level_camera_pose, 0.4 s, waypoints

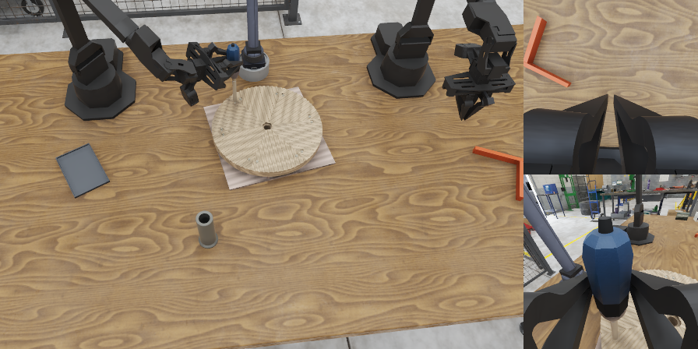R -52 786 865, 76 34 55, 58 1 -81, 31. L 505 787 692, 2 100 -10, -99 1 -10, 6. Camera 1744, 2 84 55, 100 -2 0
R487696466576534555558501419031 L626697423502600490401501490006

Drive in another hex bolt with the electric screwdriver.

R487698467576535555559499419021 L626697423501600491401500490006
